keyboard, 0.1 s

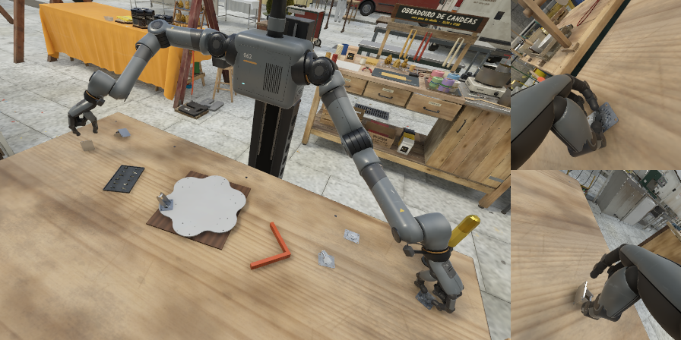R -640 591 891, 0 100 0, -95 0 -32, 27, tips 16 16 124, 26 76 125, 6 44 75, -13 40 66. L 582 682 320, 1 100 -2, -54 2 84, 8, tips 17 -29 107, 25 -64 109, 6 -44 75, -13 -40 67. Camera 690, 7 63 77, 99 -11 0

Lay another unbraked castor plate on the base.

R> a7 f16 w5 e1
